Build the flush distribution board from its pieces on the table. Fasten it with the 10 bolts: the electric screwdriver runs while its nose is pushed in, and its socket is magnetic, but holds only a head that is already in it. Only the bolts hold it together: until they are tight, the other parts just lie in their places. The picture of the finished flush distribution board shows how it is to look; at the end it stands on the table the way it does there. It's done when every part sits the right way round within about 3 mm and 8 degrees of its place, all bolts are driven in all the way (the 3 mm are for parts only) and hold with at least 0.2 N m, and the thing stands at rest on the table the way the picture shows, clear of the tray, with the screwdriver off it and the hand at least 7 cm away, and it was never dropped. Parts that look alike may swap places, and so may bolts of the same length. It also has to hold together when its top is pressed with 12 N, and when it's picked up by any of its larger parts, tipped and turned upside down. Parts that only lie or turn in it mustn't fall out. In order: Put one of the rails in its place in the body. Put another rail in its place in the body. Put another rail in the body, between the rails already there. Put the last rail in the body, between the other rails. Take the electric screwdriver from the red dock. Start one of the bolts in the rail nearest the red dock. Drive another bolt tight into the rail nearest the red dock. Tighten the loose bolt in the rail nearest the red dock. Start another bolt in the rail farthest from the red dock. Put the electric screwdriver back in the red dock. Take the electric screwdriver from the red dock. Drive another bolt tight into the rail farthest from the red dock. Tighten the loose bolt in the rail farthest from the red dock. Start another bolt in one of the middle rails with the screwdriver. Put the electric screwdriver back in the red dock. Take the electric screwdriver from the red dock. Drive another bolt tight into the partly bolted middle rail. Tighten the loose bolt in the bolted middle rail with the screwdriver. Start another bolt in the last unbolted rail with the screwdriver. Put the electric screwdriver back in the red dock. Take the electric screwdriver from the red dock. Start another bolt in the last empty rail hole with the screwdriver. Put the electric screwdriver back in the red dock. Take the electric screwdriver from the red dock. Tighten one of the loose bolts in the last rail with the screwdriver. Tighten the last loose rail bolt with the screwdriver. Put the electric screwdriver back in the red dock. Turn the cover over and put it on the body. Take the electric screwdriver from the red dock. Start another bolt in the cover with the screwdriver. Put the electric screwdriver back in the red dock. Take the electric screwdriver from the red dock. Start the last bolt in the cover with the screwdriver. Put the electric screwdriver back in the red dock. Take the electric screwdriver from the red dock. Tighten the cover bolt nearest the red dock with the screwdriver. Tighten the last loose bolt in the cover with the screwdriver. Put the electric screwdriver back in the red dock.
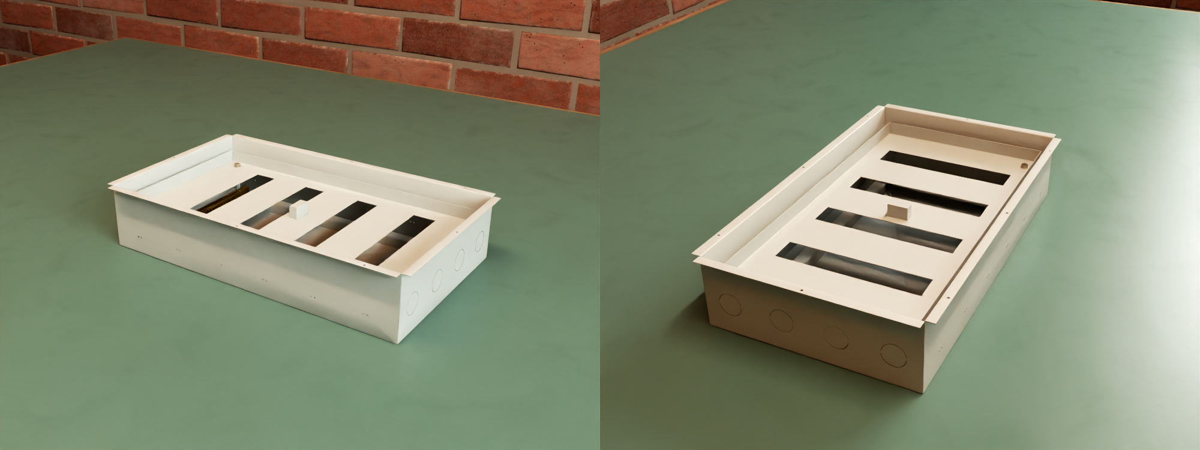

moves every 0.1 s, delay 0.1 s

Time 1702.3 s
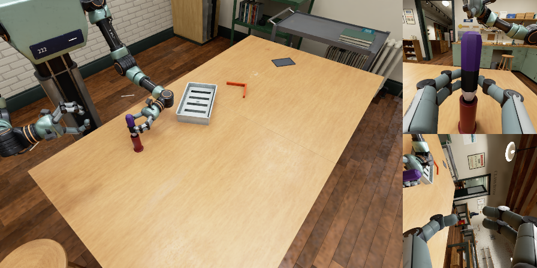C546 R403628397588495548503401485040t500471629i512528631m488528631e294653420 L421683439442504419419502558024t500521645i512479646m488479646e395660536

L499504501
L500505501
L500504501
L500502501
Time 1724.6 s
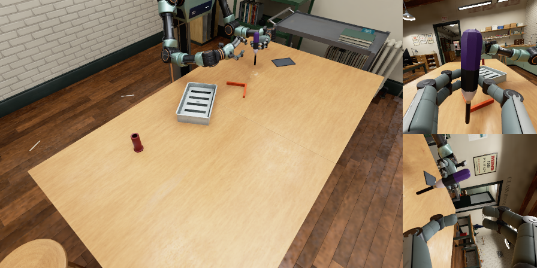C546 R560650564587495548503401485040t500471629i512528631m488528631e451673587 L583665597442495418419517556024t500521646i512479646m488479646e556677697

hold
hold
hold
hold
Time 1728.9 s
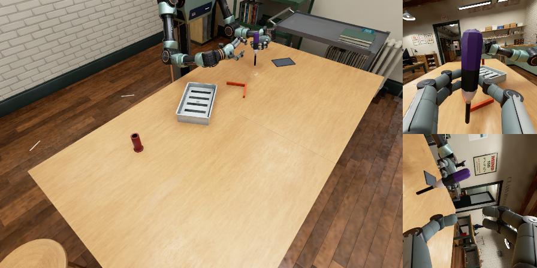C546 R560650564587495548503401485040t500471629i512528631m488528631e452675587 L583665597442495418419517556024t500521646i512480646m488479646e556679696

L518502508501493502500t500477490
L528505512502489503500
L537506516502486503500
L542507518502484504500
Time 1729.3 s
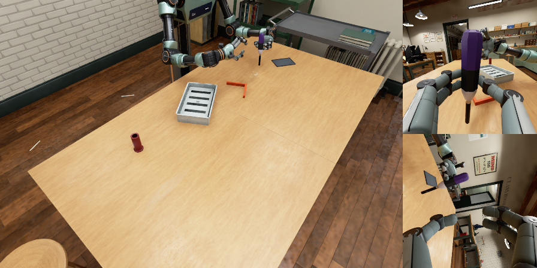C546 R560650564587495548503401485040t500471629i512528631m488528631e452675587 L593667601453495412412513546024t500521646i512480646m488479646e558679701

L545507521502482504500
L545508523502482504500
L543506525502483503500
L543506527502483503500
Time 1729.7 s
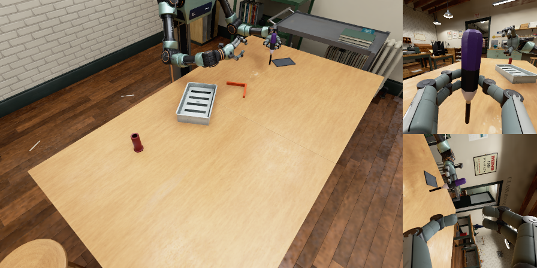C546 R560650564587495548503401485040t500471629i512528631m488528631e452675587 L614671609477496403403506522024t500521646i512480646m488479646e563680713

L543505528502483502500
L540505529502484502500
L540504531502483502500
L539504532502484501500
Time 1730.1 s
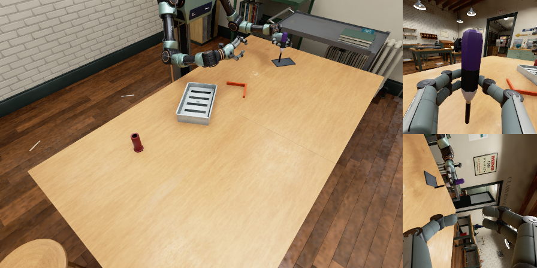C546 R560650564587495548503401485040t500471629i512528631m488528631e452675587 L634674622503500400400502497024t500521646i512480646m488479646e566678725

L538503533502484501500
L537502534502484501500
L534502533502486500500
L530503530502487500500
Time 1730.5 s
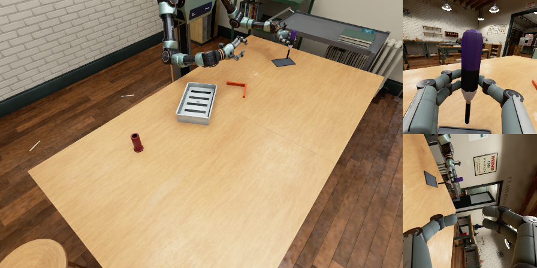C546 R560650564587495548503401485040t500471629i512528631m488528631e452675587 L652676636526503404403501474024t500521646i512480646m488479646e569675736

L524505525501489500500
L516507518501492499500
L509508511501495499500
L502507504500498500500
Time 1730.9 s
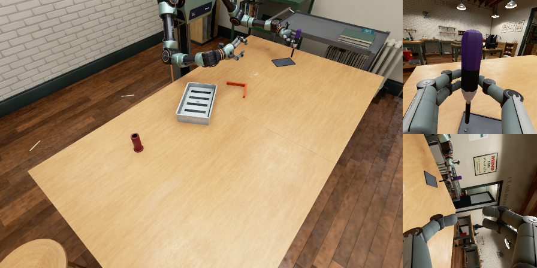C546 R560650564587495548503401485040t500471629i512528631m488528631e452675587 L662680646540505408408502460024t500521646i512480646m488479646e570673742

L499504500
hold
hold
hold
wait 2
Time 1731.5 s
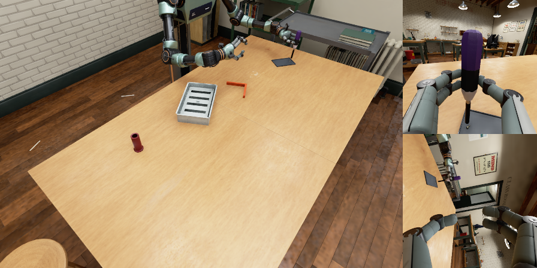C546 R560650564587495548503401485040t500471629i512528631m488528631e452675587 L662682647540505409409501460024t500521646i512479646m488479646e570674741

hold
hold
hold
hold
hold
hold
hold
hold
hold
hold
hold
hold
hold
Lm500516494
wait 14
Li500519493
hold
hold
L499499501
L498501502
L498504503499500500500
L498506504498500500500
L498507503498500500500
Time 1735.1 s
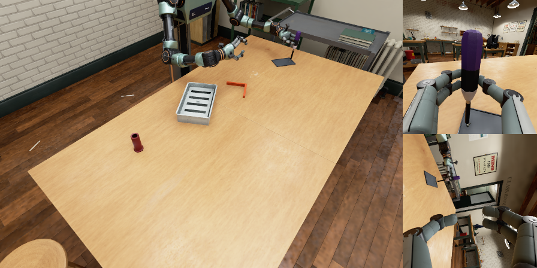C546 R560650564587495548503401485040t500471629i512528631m488528631e452675587 L662683647541505409409501459024t500521646i512479646m488479646e570674741

L498506502
L498503500
L499502500
hold
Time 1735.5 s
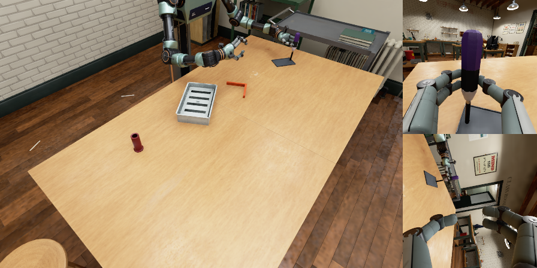C546 R560650564587495548503401485040t500471629i512528631m488528631e452675587 L662686648540503409409500460024t500521646i512479646m488479646e569674741

hold
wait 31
L499499500
L499499499
L500499496500503500500
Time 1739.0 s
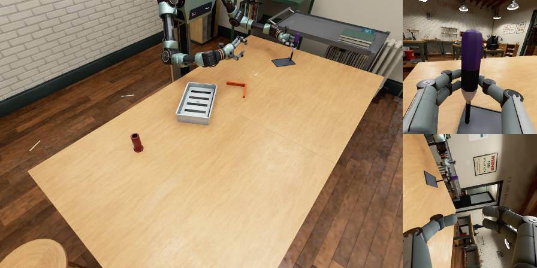C546 R560650564587495548503401485040t500471629i512528631m488528631e452675587 L662687648541503409409500459024t500521646i512479646m488479646e569675740

L501499493500508500500
L503499490500512500500
L504500488500515500500
L504499488500516500500m500516495
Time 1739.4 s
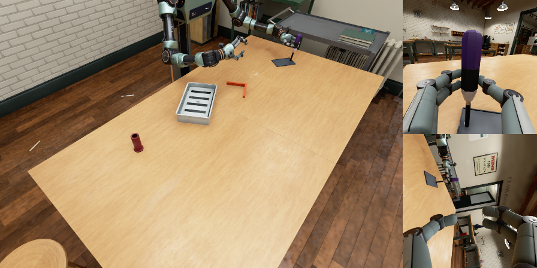C546 R560650564587495548503401485040t500471629i512528631m488528631e452675587 L663687644528503404404501472024t500521646i512479646m488479645e573673735

L503499489500515500500
L502499491500512500500
L501499494500507500500i500520492
L499498498500503500500
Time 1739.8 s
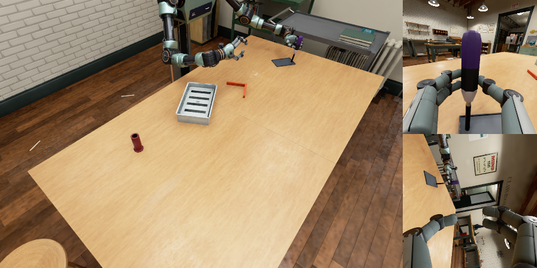C546 R560650564587495548503401485040t500471629i512528631m488528631e452675587 L664687639508503400400501492024t500521646i512479647m488480645e584664722

L499498500500501500500
L499494500
L499488499
L499484498
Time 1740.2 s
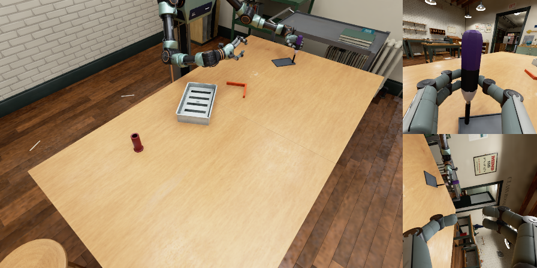C546 R560650564587495548503401485040t500471629i512528631m488528631e452675587 L664686639506504400400500494024t500521646i512479646m488479646e586662720

L499484498
L499488499
hold
hold
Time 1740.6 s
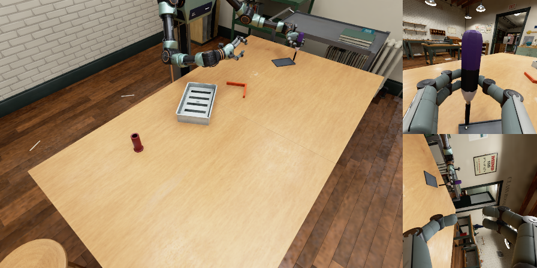C546 R560650564587495548503401485040t500471629i512528631m488528631e452675587 L664681638506504400400500494024t500521646i512479646m488479646e586663722

L498498500
hold
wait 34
L501496500501499502500
L503494499502498504500
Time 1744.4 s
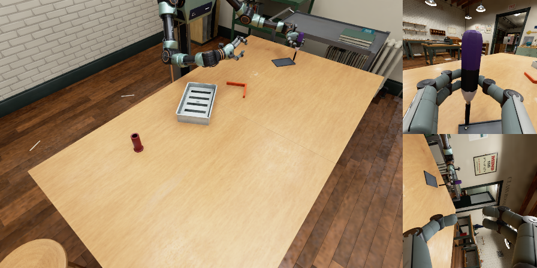C546 R560650564587495548503401485040t500471629i512528631m488528631e452675587 L664681638506503400400500494024t500521646i512479646m488479646e585663722

L507491499503495507500
L510489498505492511500
L512489499506489514500
L514489500506487515500
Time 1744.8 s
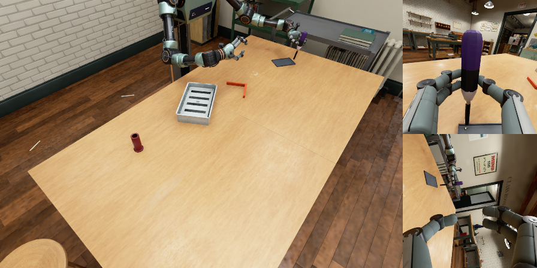C546 R560650564587495548503401485040t500471629i512528631m488528631e452675587 L668679637512510401401490487024t500521646i512479646m488479646e585663723

L514492502505485515500
L514494503503483515500
L513497505502482515500
L511499507500481513500
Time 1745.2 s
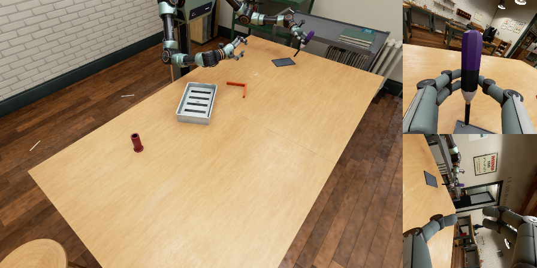C546 R560650564587495548503401485040t500471629i512528631m488528631e452675587 L675676637530522407412469464024t500521646i512479646m488479646e584664725

L510501510498481512500
L510503512496481512500
L510505514495480512500
L508507515494481511500
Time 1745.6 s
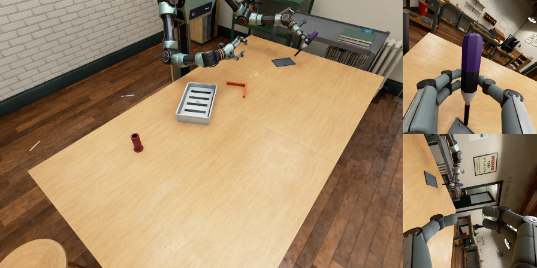C546 R560650564587495548503401485040t500471629i512528631m488528631e452675587 L681677642550528418433453442024t500520646i512479646m488479646e581667727

L506510517493481511500
L505513519492481511500
L504516519491483510500
L504518519492485509500
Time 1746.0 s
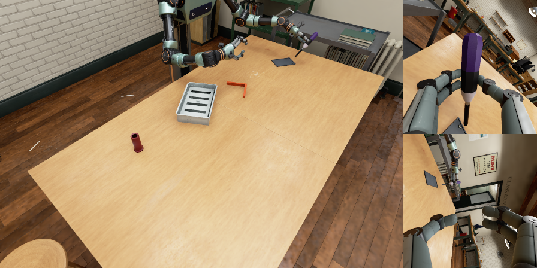C546 R560650564587495548503401485040t500471629i512528631m488528631e452675587 L685682649567531432461437433024t500520645i512479646m488479646e578670729

L503517515494488507500
L501516510495492505500
L499512506497496502500
L499507502m500517494
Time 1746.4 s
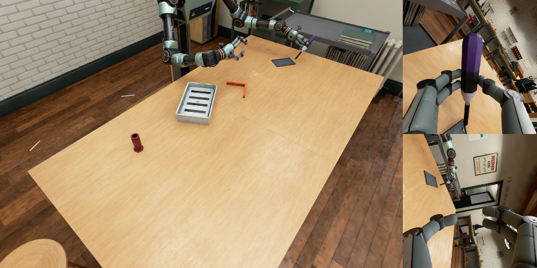C546 R560650564587495548503401485040t500471629i512528631m488528631e452675587 L687691656574533442481427434024t500520645i512479646m488479646e575672730

hold
L499499500
hold
hold
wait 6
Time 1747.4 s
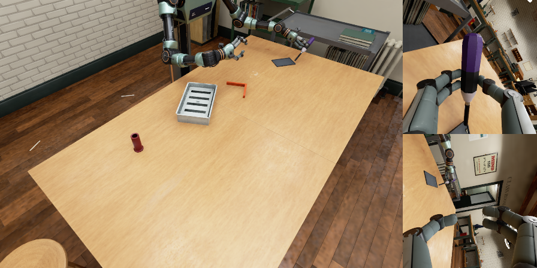C546 R560650564587495548503401485040t500471629i512528631m488528631e452675587 L687694656575532442481427434024t500520645i512479646m488479646e574673730

L498498501
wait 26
L498498500500499500500
L495501498
L493503497499499501500
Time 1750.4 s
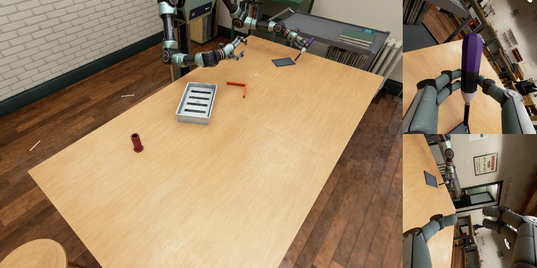C546 R560650564587495548503401485040t500471629i512528631m488528631e452675587 L687694656575533443482427434024t500520645i512479646m488479646e574673730

L492505496
L493504497499500500500
L496503498
hold
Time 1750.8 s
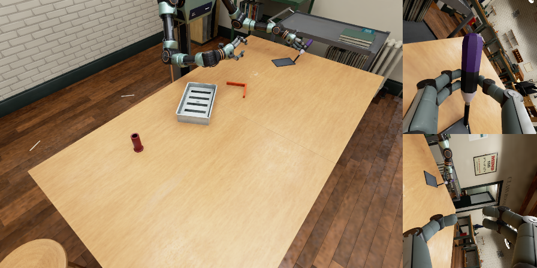C546 R560650564587495548503401485040t500471629i512528631m488528631e452675587 L684696655576533443483426435024t500520645i512479646m488479646e572675729

L498499500
hold
hold
hold
hold
hold
hold
Lm500518494
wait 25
Lt500478491
hold
hold
hold
L499497500
L499496500
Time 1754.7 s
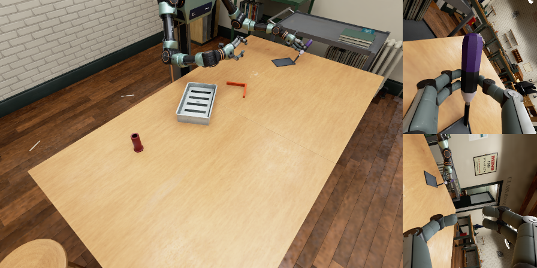C546 R560650564587495548503401485040t500471629i512528631m488528631e452675587 L684697654575533443483426435024t500520645i512479646m488479646e572675729

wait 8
Li500519493
hold
hold
hold
Lm500518493
hold
hold
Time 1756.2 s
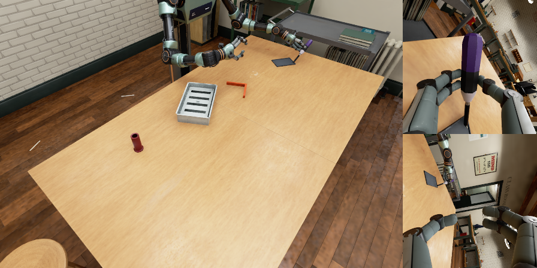C546 R560650564587495548503401485040t500471629i512528631m488528631e452675587 L684697654575533443483426435024t500520645i512479646m488479646e572675729

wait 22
L498498500
L497498500
L496498499
L496498498
L496499497
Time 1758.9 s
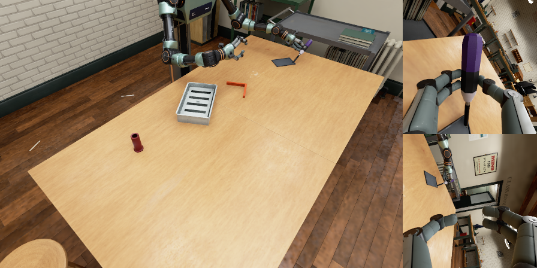C546 R560650564587495548503401485040t500471629i512528631m488528631e452675587 L683697654575533443483426435024t500520645i512479646m488479646e571675729

L495499497
L494498497
L492498497
L490498498
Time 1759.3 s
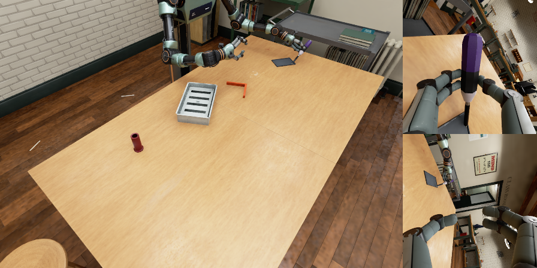C546 R560650564587495548503401485040t500471629i512528631m488528631e452675587 L682697652575533443483426435024t500520645i512479646m488479646e570676728

L488498498
L486497497
L485498497
L486498498
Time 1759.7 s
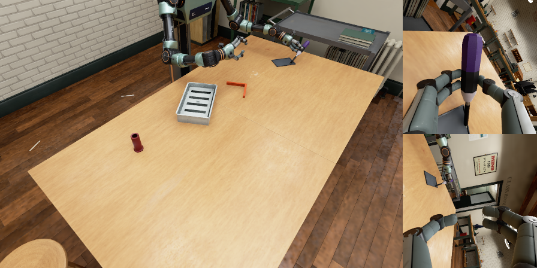C546 R560650564587495548503401485040t500471629i512528631m488528631e452675587 L677697651575533443483426435024t500520645i512479646m488479646e567678729

L486498498
L486497498
L486498498
L486499497
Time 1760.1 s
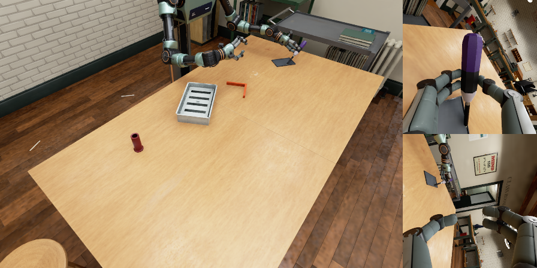C546 R560650564587495548503401485040t500471629i512528631m488528631e452675587 L671697650575533443483426435024t500520645i512479646m488479646e563680730

L486498497
L487498498
L487498498
L486498497
